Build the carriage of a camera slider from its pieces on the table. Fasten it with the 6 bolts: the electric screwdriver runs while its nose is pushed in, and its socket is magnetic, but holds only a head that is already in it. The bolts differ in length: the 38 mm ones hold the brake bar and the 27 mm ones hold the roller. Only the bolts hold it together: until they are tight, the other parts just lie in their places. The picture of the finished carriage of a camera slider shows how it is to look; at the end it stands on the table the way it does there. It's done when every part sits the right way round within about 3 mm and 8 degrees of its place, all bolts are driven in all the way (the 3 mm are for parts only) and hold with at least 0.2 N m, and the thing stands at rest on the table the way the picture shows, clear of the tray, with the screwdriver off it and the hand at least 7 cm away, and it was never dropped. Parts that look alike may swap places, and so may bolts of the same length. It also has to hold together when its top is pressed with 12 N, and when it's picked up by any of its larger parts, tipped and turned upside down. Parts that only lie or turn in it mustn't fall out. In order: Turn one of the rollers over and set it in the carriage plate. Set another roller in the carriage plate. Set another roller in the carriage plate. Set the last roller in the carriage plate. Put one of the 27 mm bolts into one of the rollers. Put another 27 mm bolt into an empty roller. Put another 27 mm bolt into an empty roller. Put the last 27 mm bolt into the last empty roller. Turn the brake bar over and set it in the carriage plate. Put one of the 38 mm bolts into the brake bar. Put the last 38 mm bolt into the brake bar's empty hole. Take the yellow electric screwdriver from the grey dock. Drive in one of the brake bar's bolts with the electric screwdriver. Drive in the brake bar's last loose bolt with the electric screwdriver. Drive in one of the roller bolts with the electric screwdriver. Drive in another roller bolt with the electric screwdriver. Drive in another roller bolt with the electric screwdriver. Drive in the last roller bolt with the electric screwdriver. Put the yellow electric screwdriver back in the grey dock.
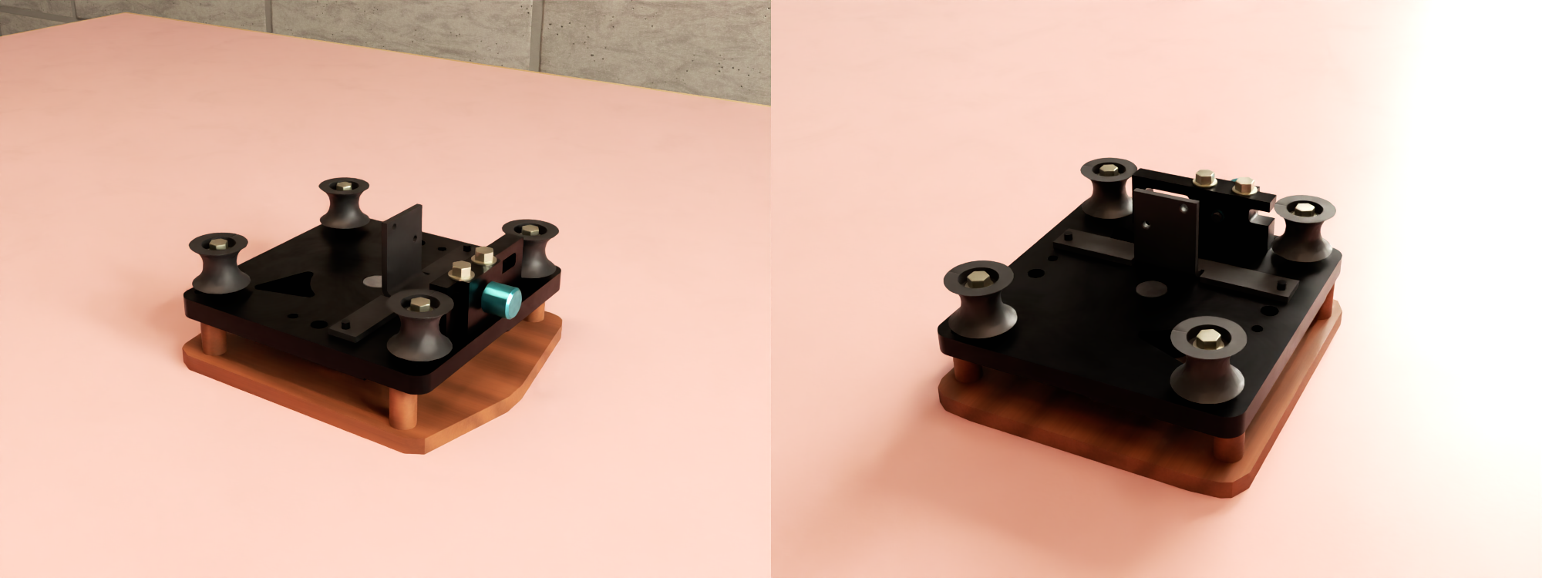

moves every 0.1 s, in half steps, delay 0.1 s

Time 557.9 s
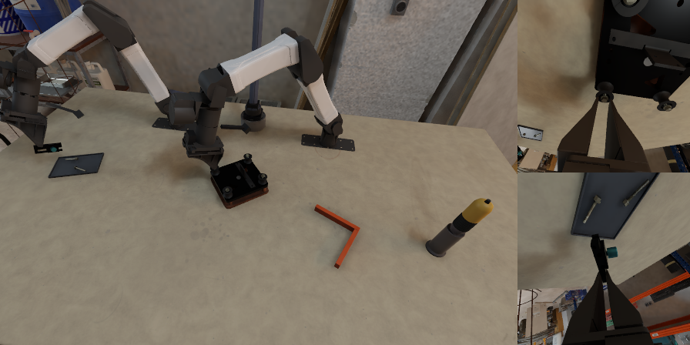C546 R330632399475575439575475439008 L468638386472596491539503408017

R611440359449490484500 L459424475490530538500
R617436367451488481500 L462428471486536546500
R624434376450486479500 L467428472484542553504
R634432388451484477500 L471430473479548556500
R643432397453480474500 L474438476477550557500
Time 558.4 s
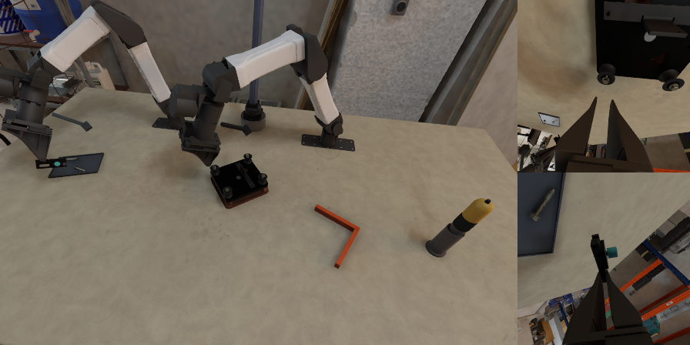C546 R348627379487563423575456451008 L464631383457590493526505404021

R650430408456478469500 L472446477473552556500
R657430416457476469500 L472452481470552555500
R662428427459474466500 L474450483468550553500
R665430439463472465500 L475444485466550554500
R667430453464468463500 L478438483461548553500
